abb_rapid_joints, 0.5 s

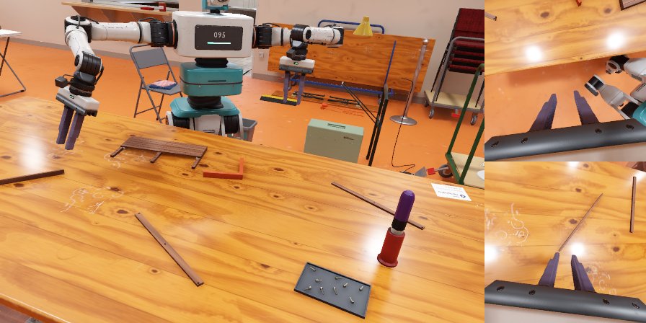R joints 102 71 -113 83 -107 80 63, 476 -588 100, 6 -37 -93, -76 -62 19, 30. L joints 100 61 -90 122 -81 95 22, 374 250 178, 0 0 -100, -64 -77 0, 44. Torso joints 315. Base. Camera 1604 -440 570, -83 33 -44, 34 94 7
T_ROB_R: MoveAbsJ [102.3,71.3,-113.4,83.3,-106.8,79.9,63.5], vmax, fine, tool0;
T_ROB_R: g_MoveTo 29.9;
T_ROB_L: MoveAbsJ [100.2,61.2,-90.3,122.5,-81.3,94.8,21.6], vmax, fine, tool0;
T_ROB_L: g_MoveTo 43.9;
Set_torso [314.9];
Set_base [0.0,0.0,0.0];

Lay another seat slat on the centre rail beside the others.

T_ROB_R: MoveAbsJ [95.6,66.3,-114.0,64.2,-108.9,68.9,78.1], vmax, fine, tool0;
T_ROB_L: MoveAbsJ [99.9,61.3,-90.5,122.6,-81.7,94.4,21.6], vmax, fine, tool0;
Set_torso [318.4];
Set_base [0.1,-0.1,0.0];
